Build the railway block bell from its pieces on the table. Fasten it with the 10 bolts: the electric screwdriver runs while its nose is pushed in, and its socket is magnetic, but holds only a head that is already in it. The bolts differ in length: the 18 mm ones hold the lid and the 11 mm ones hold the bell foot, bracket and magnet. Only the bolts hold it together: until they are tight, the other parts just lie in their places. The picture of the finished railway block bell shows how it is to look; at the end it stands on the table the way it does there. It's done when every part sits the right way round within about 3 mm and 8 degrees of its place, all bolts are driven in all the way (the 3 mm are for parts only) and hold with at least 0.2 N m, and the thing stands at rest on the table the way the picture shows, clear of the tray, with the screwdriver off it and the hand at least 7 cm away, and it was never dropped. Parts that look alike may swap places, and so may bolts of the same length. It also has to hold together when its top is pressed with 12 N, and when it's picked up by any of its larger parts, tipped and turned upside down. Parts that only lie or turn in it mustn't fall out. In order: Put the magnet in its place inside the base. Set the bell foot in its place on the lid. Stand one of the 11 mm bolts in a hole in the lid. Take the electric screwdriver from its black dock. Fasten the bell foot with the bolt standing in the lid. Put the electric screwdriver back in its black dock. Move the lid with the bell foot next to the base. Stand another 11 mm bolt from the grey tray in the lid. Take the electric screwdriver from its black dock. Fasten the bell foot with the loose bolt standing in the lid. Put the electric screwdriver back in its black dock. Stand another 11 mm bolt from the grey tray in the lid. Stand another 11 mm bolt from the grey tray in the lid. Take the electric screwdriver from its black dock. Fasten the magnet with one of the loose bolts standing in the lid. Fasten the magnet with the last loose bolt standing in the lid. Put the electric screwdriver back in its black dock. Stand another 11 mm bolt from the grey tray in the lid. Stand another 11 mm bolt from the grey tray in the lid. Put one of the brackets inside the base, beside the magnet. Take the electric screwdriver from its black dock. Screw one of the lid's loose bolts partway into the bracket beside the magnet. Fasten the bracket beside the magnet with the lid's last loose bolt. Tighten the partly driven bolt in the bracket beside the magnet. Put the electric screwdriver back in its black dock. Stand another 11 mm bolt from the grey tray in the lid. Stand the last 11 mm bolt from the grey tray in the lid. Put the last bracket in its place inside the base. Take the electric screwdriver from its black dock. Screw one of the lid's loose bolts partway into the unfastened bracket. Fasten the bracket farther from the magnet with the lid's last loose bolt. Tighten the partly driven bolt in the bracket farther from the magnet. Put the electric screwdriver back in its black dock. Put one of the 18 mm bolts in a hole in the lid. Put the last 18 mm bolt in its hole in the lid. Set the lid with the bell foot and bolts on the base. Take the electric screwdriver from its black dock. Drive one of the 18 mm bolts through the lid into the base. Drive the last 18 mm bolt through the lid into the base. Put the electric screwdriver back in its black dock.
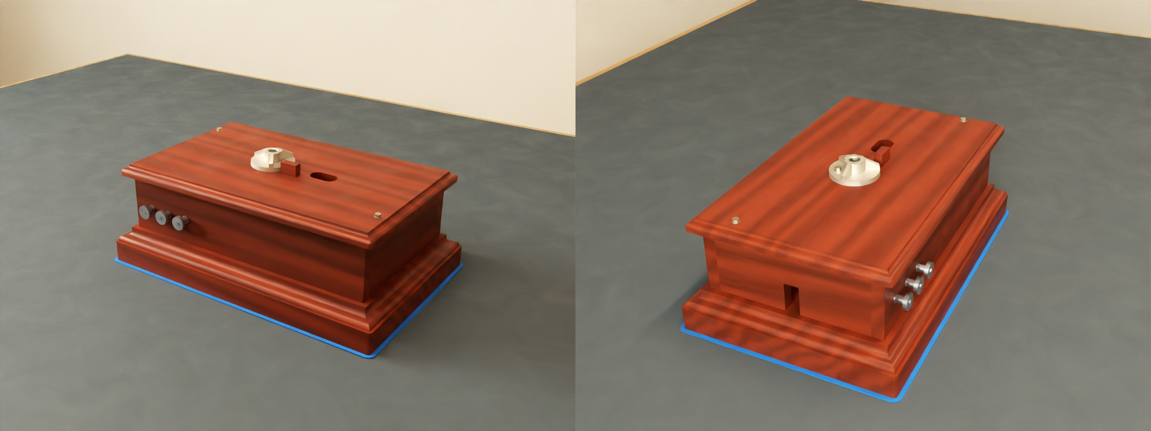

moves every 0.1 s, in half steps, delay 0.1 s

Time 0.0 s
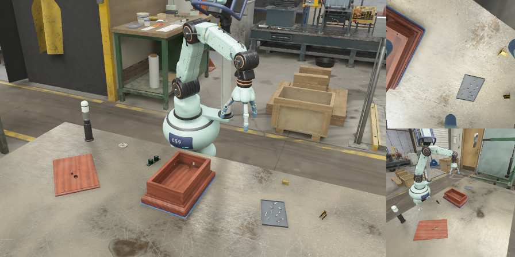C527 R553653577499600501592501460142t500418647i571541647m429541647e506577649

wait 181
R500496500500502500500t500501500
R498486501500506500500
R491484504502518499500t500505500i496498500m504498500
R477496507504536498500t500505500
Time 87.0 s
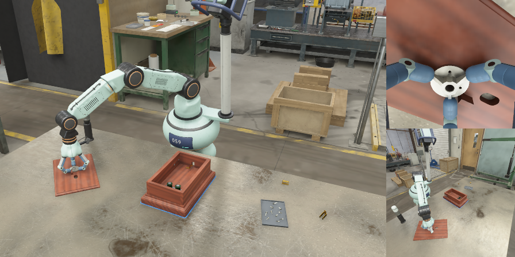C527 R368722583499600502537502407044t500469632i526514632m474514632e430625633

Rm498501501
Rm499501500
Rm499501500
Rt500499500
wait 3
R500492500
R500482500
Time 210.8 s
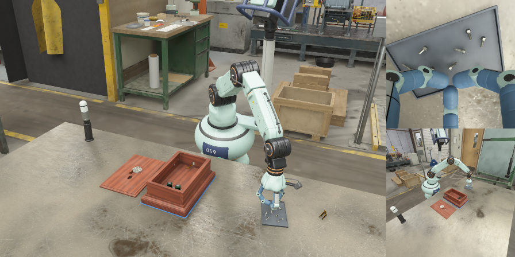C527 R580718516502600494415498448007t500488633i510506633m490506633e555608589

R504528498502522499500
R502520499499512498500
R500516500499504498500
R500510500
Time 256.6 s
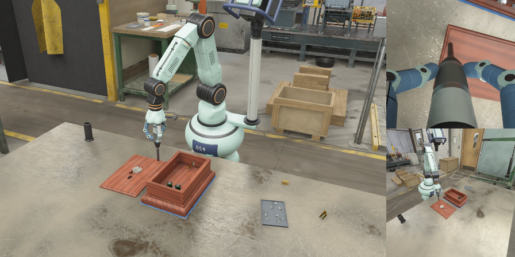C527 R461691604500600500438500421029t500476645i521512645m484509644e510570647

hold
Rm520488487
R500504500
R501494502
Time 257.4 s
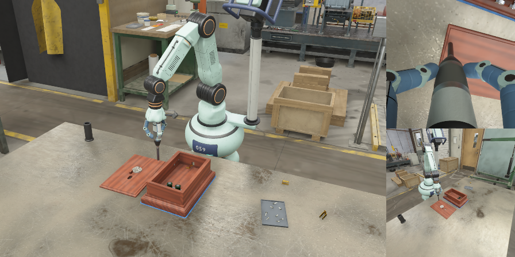C527 R461688604500600500438500421029t500476645i521513645m483509644e512569649

R496482500
R497492499
R498496501
hold
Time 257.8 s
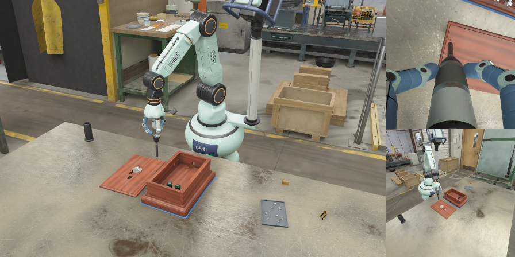C527 R460685605500600500438500422029t500476645i521513645m483509644e512569650

hold
hold
hold
hold
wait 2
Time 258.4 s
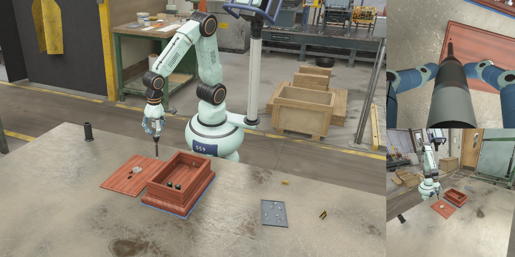C527 R460685605500600500438500422029t500476645i521513645m483509644e512569650

R499494498i476485486m521489487
R498482496
R490474489
R476474474
R461478459
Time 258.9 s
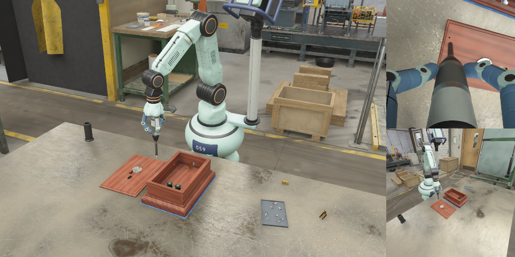C527 R458681603500600500438499421029t500476645i521513645m483509644e512569650

R449482447
R445486445
R452490448
R459494454
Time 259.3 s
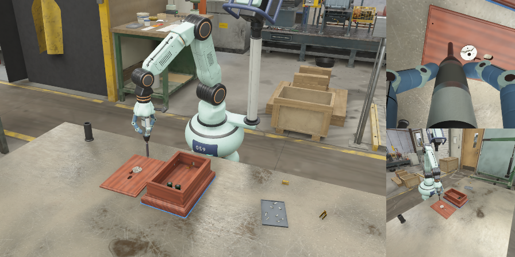C527 R447678592500600500438500422029t500476645i521513645m483509644e503574642

R468502463
R476510474
R487514487500500500500
R496512496
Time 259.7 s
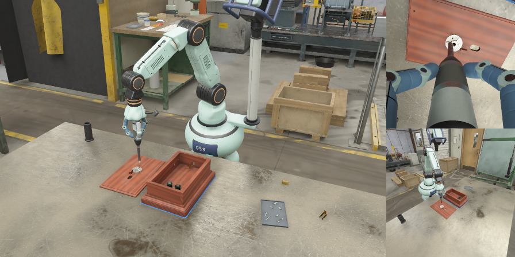C527 R440679584500600500438500422029t500476645i521513645m483509644e498577637

hold
R501500502
hold
hold
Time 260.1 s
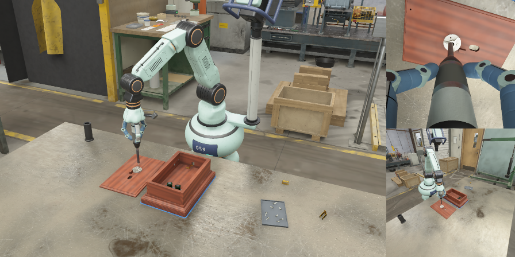C527 R440681584500600500438500422029t500476645i521513645m483509644e497578636

hold
hold
hold
hold
Ri476484486
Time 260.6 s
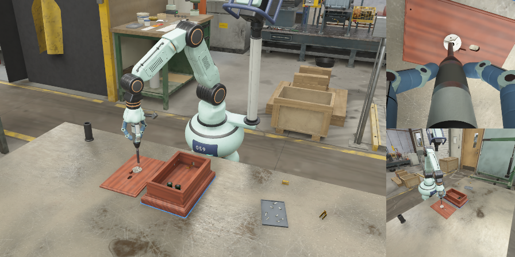C527 R440681584500600500438500422029t500476645i521513645m483509644e497578636

hold
hold
R502500499i475485485
R504506498
R505514497
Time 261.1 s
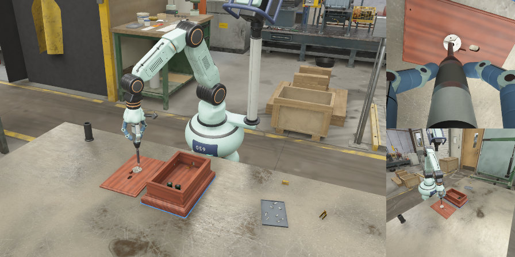C527 R441681584500600500438500422029t500476645i521513645m483509644e497578636

R506516499
R506514499
R504510500
R502506499
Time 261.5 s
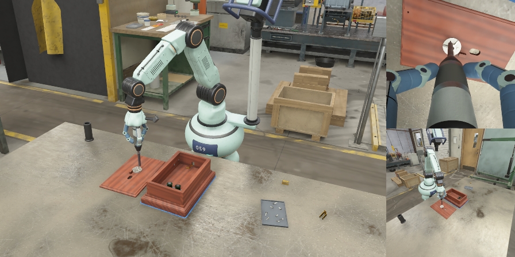C527 R442685584500600500438500422029t500476645i521513645m483509644e497578635

hold
R500500500
hold
hold
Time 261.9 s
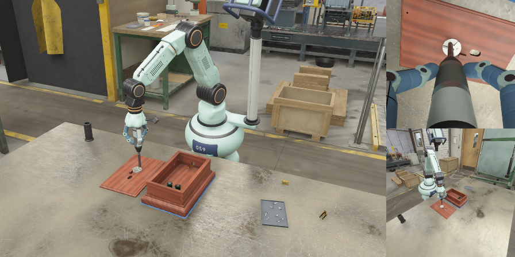C527 R442686584500600500438500422029t500476645i521513645m483509644e497579635

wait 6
R500500500
hold
R502502499
R502504499
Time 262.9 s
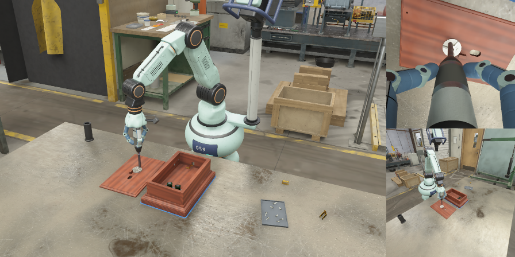C527 R442686584500600500438500422029t500476645i521513645m483509644e496579635

R500504500
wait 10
R500498500
R500496500
R500496500
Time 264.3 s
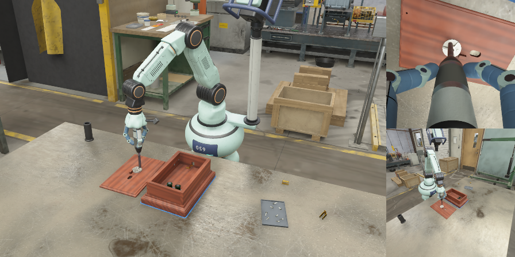C527 R442686584500600500438500422029t500476645i521513645m483509644e496579635

hold
R501498502
R500502500
R500502500
R500502500
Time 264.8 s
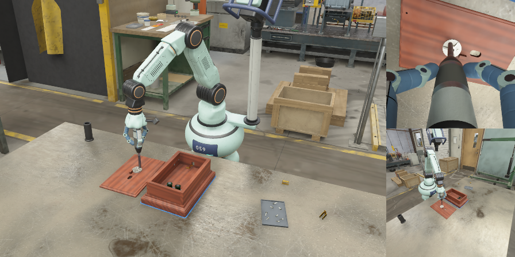C527 R442687584500600500438500422029t500476645i521513645m483509644e496579634

R500502500
R500502500
hold
hold
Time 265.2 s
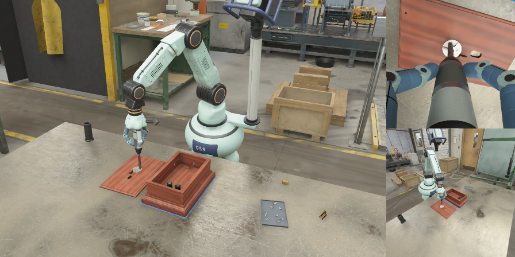C527 R442688584500600500438500422029t500476645i521513645m483509644e496579634

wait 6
R500502500
R500506500
R500510500
R500512500
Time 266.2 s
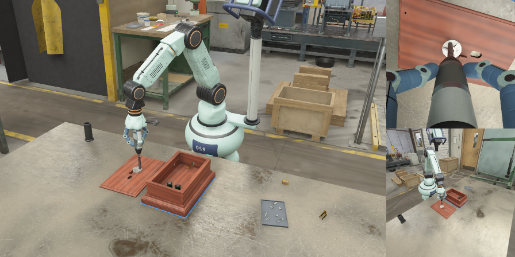C527 R442689584500600500438500422029t500476645i521513645m483509644e496579634

R500512500
hold
R500510500
R500512500
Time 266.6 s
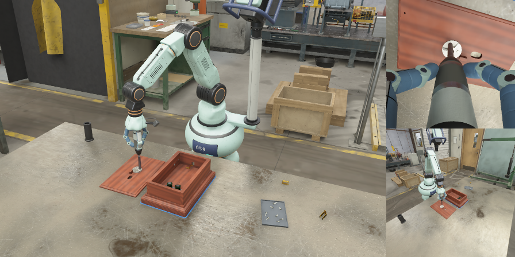C527 R442689584500600500438500421029t500476645i521513645m483509644e495580634

hold
R501512502
R501514502
hold
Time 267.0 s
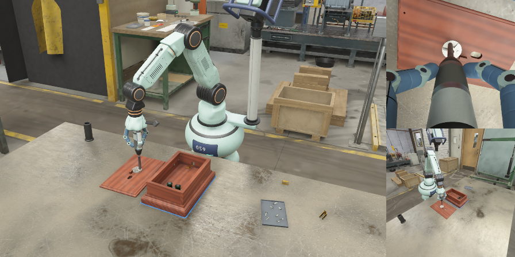C527 R442689584500600500438500421029t500476645i521513645m484509644e495580634

hold
R500514500
Rt500518492
hold
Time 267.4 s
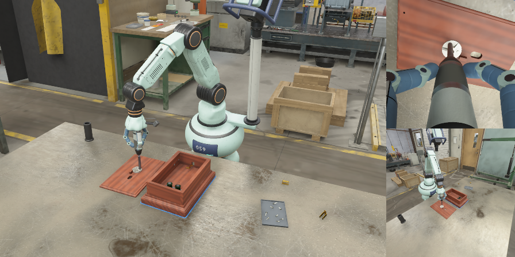C527 R442690584500600500438500421029t500476645i521512645m484509644e495580634

hold
hold
R500514500
Ri476485486
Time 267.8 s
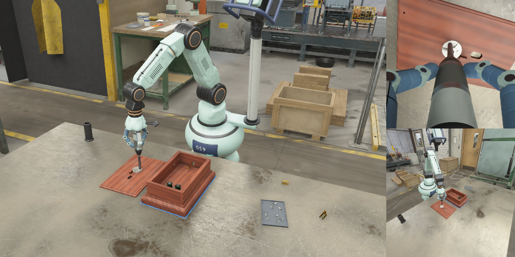C527 R442690584500600500438500421029t500476645i521512645m484509644e495580633

R503514501
hold
R500514500
R500514500
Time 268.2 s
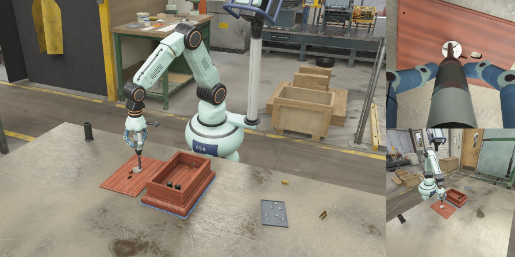C527 R442690584500600500438500421029t500476645i521513645m484509644e495580633

hold
hold
R501514502
hold
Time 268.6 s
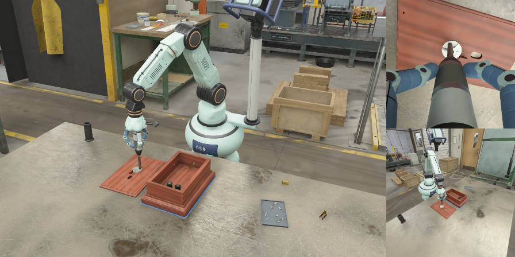C527 R442690584500600500438500421029t500476645i521513645m484509644e495580633

R500516500
hold
R503514501m520489488
hold
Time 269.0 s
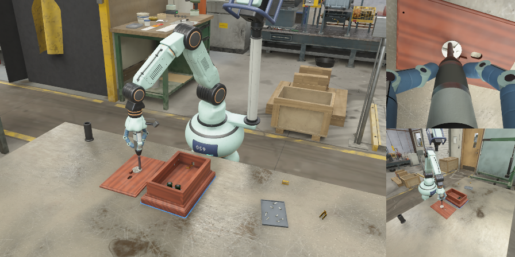C527 R442690584500600500438500421029t500476645i521513645m484509644e495580633

hold
R500514500
hold
hold
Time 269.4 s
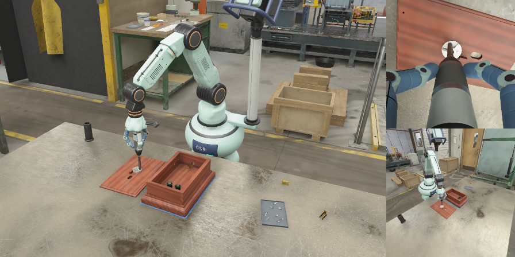C527 R442690584500600500438500421029t500476645i521513645m484509644e495580633

R501514502
R501516502
hold
hold
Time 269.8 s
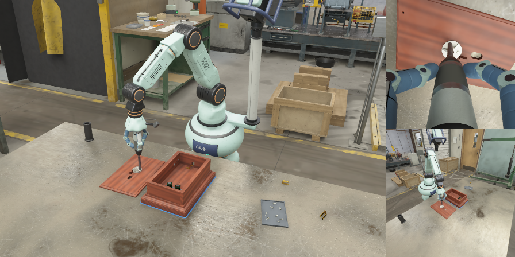C527 R442690584500600500438500421029t500476645i523510645m486511643e495580633

R502514499i472489485m517486488
Rm515485489
Ri472488485m517486488
hold
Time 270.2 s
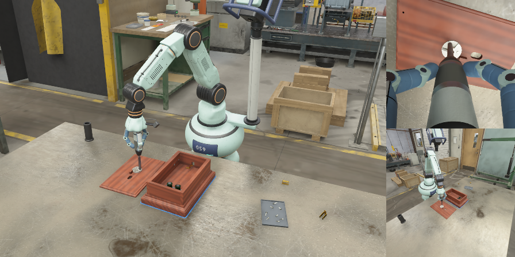C527 R442690584500600500438500421029t500476645i522512645m485509643e495580633

hold
hold
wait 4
R501512502
R501506502
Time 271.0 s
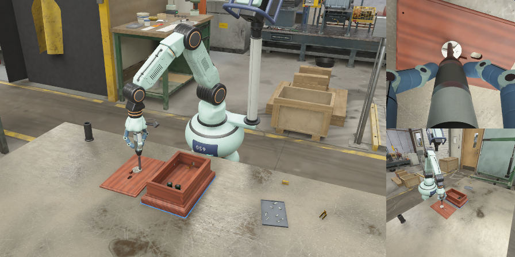C527 R442690584500600500438500421029t500476645i522512645m485509644e495580633

R502500499500496500500
R500496500500490500500
R500496500500484500500
R500498500500482500500m520488488
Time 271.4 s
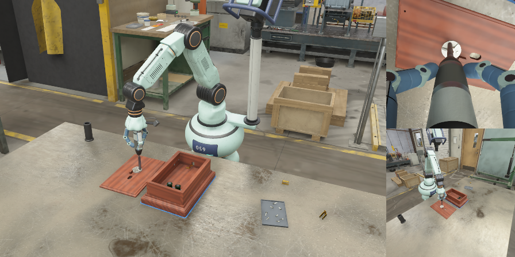C527 R442689584500600500444500417029t500475645i520513645m483508644e496580634

R500498500500488500500m520488487
R500496500500504500500i476486485
Ri476485486
R500494500500496500500m521488487
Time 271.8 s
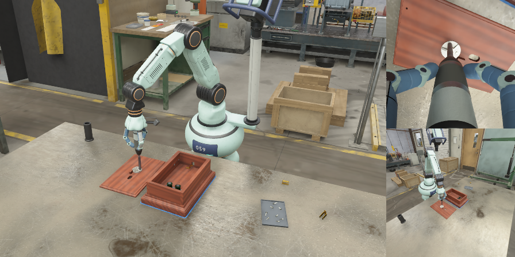C527 R442689583500600500446500416029t500475645i520513645m483508644e495580634

hold
R500494500500504500500
R500494500
R500494500500496500500m521489487
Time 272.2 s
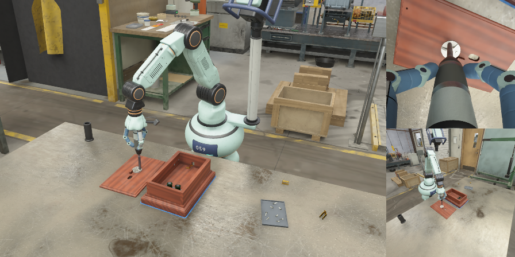C527 R442689583500600500446500416029t500475645i520513645m483508644e496579634

hold
R500496500500504500500
R500496500500508500500i476485485
R500496500500498500500
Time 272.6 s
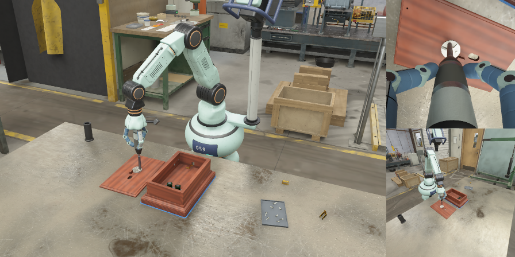C527 R442688583500600500445500416029t500475645i520513645m483508644e496579634

R500494500500496500500
R501492502500508500500
R501492502500514500500
R501496502500510500500i476484485
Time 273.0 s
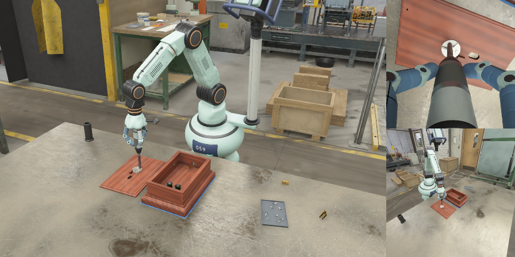C527 R442687584500600500441500419029t500475645i520513645m483508644e496579635

R500498500
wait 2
Rm521489487
hold
Ri477484485
hold
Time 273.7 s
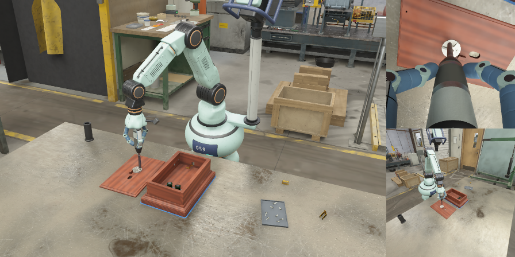C527 R442687584500600500441500419029t500475645i520513645m483509644e496579634

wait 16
Rm521490487
hold
hold
Rm521489487
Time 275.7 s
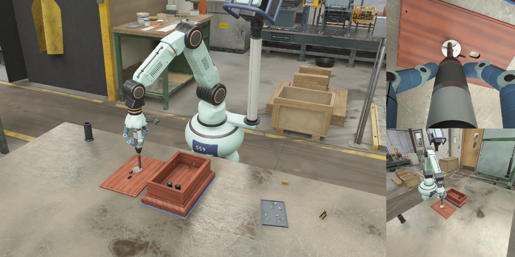C527 R442687584500600500441500419029t500475645i521512645m484509644e496579634

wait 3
R500492500i477484485
R500482500
R491472509500502500500
R475464526500508500500
R455462545500514500500
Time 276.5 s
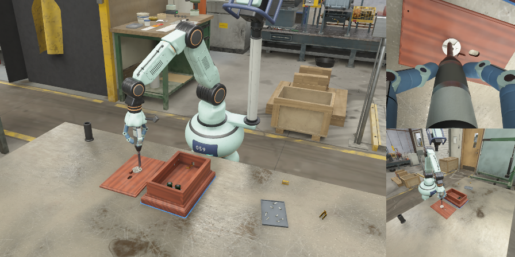C527 R440683585500600500440500420029t500475645i521512645m484509644e497578637

R440466559500518500500
R433472567502518499500
R430478569502520499500
R430480565501520502500
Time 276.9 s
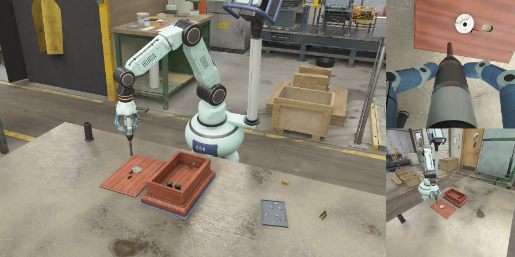C527 R427676598501600500430500429029t500475645i521512645m484509644e493577641

R430480565501520502500
R430482565500520500500
R430482565500522500500
R430478565501522502500
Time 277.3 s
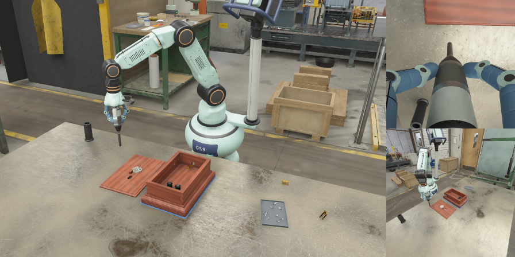C527 R411672613501600499419500441029t500475645i521512645m484509644e486580644

R431476568501522502500
R432478570501522502500
R433480567501522502500
R431482568500522500500
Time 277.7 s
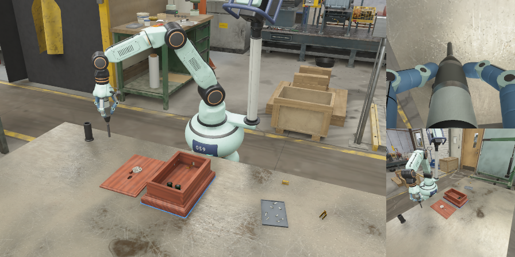C527 R396668628500600499410500456029t500475645i521512645m484509644e477583649

R432482570500520500500
R432482570501520502500
R431482573501520502500
R431484573500518500500
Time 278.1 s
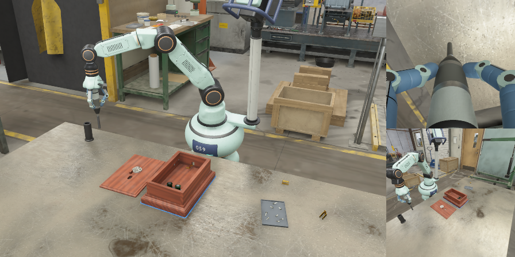C527 R379663646500600499404500473029t500475645i521512645m484509644e465591655

R438488563500516500500
R446492554501514502500
R455496545501512502500
R467502532501510502500
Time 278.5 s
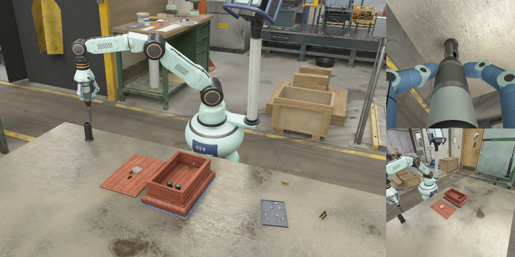C527 R368662657500600499402500482029t500475645i521512645m484509644e453601662

R477506521500508500500
R488508511500506500500
hold
hold
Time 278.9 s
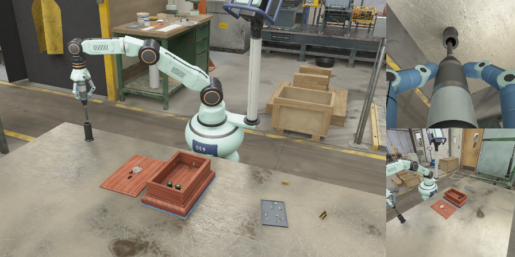C527 R363664661500600499401500488029t500475645i521512645m484509644e450606664

hold
hold
hold
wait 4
R500504500i475486485
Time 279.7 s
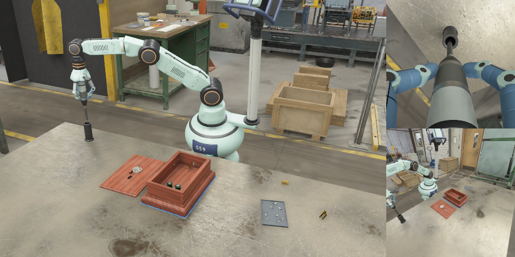C527 R363664661500600499401500488029t500475645i521512645m484509644e450605663

R497516499
R497536499
R500556500
R502566499
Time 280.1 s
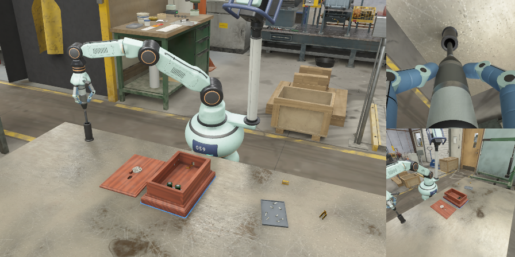C527 R363672661500600499401500488029t500475645i520513645m484509644e450606663

R500572500499500503500m521489487
R500568500
R501554502
R501540502500500500500
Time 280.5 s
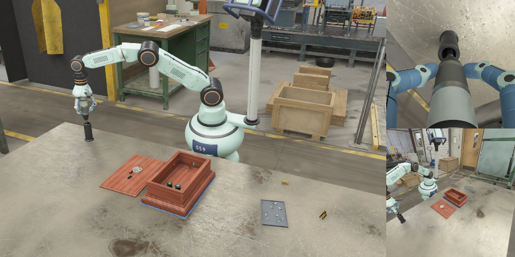C527 R363687661499600499401499488029t500475645i520513645m483509644e449608662

R502526499
R502514499
R500504500
hold
